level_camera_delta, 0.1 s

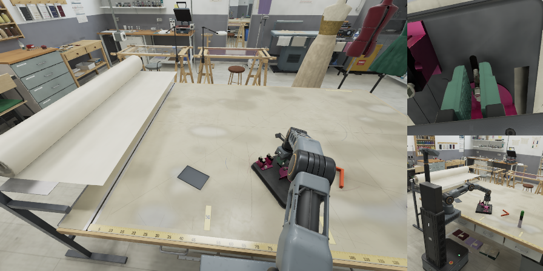R 425 677 594, -3 100 8, 93 0 37, 13. Base. Camera 1502, 0 64 77, 100 0 0

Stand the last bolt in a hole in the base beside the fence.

R499506502500500499494 B500500500
